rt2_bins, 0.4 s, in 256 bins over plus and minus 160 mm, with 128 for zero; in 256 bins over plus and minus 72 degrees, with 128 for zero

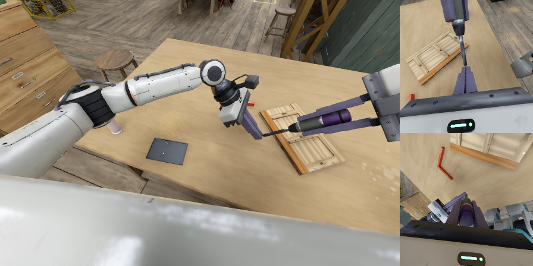R 400 -235 225, 16 58 -80, -82 -37 -44, 29. L 424 -146 121, -18 -67 -72, -97 26 0, 2. Base. Camera 140 10 528, 54 8 -84, 14 -99 0

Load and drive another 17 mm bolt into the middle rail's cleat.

0 128 128 128 129 132 122 255 128 128 128 128 128 128 254 128 128 128
